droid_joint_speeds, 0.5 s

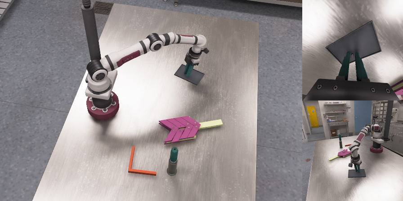R joints -37 73 43 -26 91 154, 406 309 16, -17 -12 -98, 58 -81 0, 15. Camera 445 -1022 1514, -11 59 -80, 98 19 1

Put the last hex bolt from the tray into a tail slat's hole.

[0.00, -0.03, 0.01, -0.02, 0.03, -0.06, 1.00]
